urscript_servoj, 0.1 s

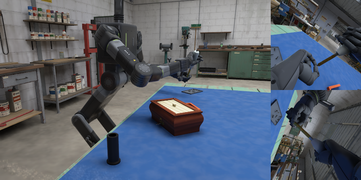R joints 52 20 -67 92 -39 10 19, 517 144 265, 80 59 -7, -55 78 29, 0, tips 17 63 117, 19 79 126, 4 44 123, -12 60 120, -28 86 110. L joints -10 42 -19 123 -6 -23 120, 432 172 138, 51 -80 -31, -85 -53 0, 0, tips 18 -41 105, 19 -54 107, 7 -45 63, -10 -43 56, -22 -42 51. Torso joints 311. Base. Camera 597 -1252 401, -35 91 -24, 93 36 -1
servoj([0.9098, 0.3444, -1.1648, 1.6057, -0.6758, 0.1708, 0.3287]) # right
rq_move(255) # right
set_thumb([0.017, 0.063, 0.117]) # right
set_index([0.019, 0.079, 0.126]) # right
set_middle([0.004, 0.044, 0.123]) # right
set_ring([-0.012, 0.060, 0.120]) # right
set_little([-0.028, 0.086, 0.110]) # right
servoj([-0.1779, 0.7360, -0.3253, 2.1506, -0.0973, -0.4087, 2.0965]) # left
rq_move(255) # left
set_thumb([0.018, -0.041, 0.105]) # left
set_index([0.019, -0.054, 0.107]) # left
set_middle([0.007, -0.045, 0.063]) # left
set_ring([-0.010, -0.043, 0.056]) # left
set_little([-0.022, -0.042, 0.051]) # left
set_torso([0.311])
set_base([0.000, 0.000, 0.0000])

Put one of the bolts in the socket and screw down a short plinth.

servoj([0.9122, 0.3456, -1.1683, 1.6075, -0.6764, 0.1655, 0.3307]) # right
set_thumb([0.020, 0.088, 0.100]) # right
set_index([0.019, 0.074, 0.126]) # right
set_middle([0.005, 0.035, 0.118]) # right
set_little([-0.027, 0.086, 0.110]) # right
servoj([-0.1686, 0.7350, -0.3309, 2.1441, -0.0944, -0.4095, 2.0945]) # left
set_thumb([0.020, -0.055, 0.097]) # left
set_index([0.023, -0.038, 0.093]) # left
set_base([0.000, 0.000, -0.0001])
